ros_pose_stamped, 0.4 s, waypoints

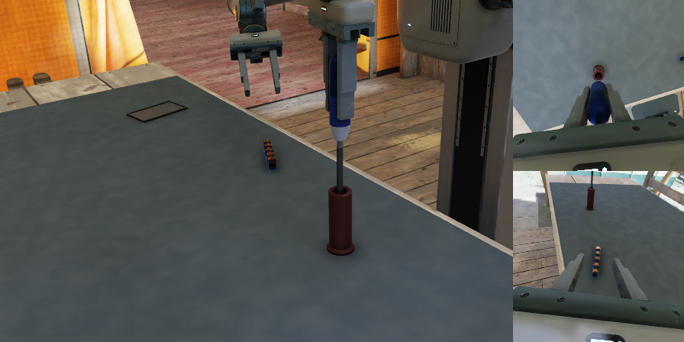R 566 -92 140, 36 77 -53, 91 -42 0, 60. L 710 398 257, 1 0 -100, -21 -98 0, 33. Base. Camera 1254 1118 573, -43 -80 -42, -86 50 -6
right_pose: {position: {x: 0.5664, y: -0.0921, z: 0.1396}, orientation: {x: -0.737, y: -0.471, z: -0.408, w: 0.261}}
right_gripper: {position: 0.0604}
left_pose: {position: {x: 0.7101, y: 0.3984, z: 0.2570}, orientation: {x: -0.995, y: 0.104, z: -0.004, w: 0.000}}
left_gripper: {position: 0.0326}
base: {forward: 0.0000, left: 0.0000, turn_left: 0.000}

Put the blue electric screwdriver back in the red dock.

right_pose: {position: {x: 0.5663, y: -0.0921, z: 0.1396}, orientation: {x: -0.737, y: -0.471, z: -0.408, w: 0.261}}
left_pose: {position: {x: 0.7095, y: 0.3973, z: 0.1988}, orientation: {x: -0.995, y: 0.104, z: -0.005, w: 0.000}}
left_gripper: {position: 0.0228}
base: {forward: 0.0000, left: -0.0001, turn_left: 0.000}
